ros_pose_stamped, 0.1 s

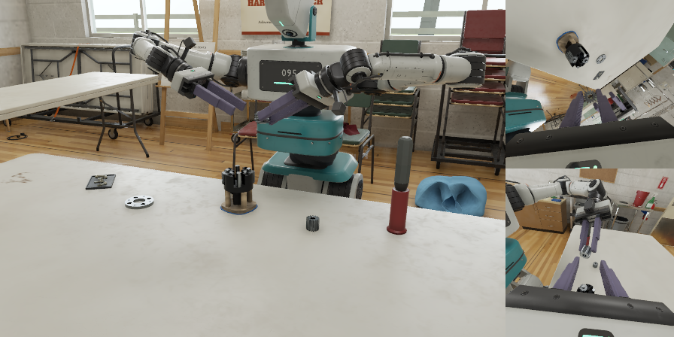R 430 -40 278, 0 90 -44, 100 0 0, 50. L 421 48 257, -2 -85 -53, 87 -27 41, 31. Base. Camera 1467 507 515, -85 -41 -33, -43 90 -1
right_pose: {position: {x: 0.4296, y: -0.0405, z: 0.2784}, orientation: {x: -0.600, y: -0.599, z: -0.376, w: 0.374}}
right_gripper: {position: 0.0504}
left_pose: {position: {x: 0.4207, y: 0.0479, z: 0.2572}, orientation: {x: 0.758, y: 0.438, z: -0.250, w: 0.414}}
left_gripper: {position: 0.0312}
base: {forward: 0.0000, left: 0.0000, turn_left: 0.000}

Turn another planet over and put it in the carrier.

right_pose: {position: {x: 0.4295, y: -0.0406, z: 0.2784}, orientation: {x: -0.600, y: -0.599, z: -0.376, w: 0.374}}
left_pose: {position: {x: 0.4281, y: 0.0312, z: 0.2740}, orientation: {x: 0.661, y: 0.548, z: -0.329, w: 0.393}}
left_gripper: {position: 0.0000}
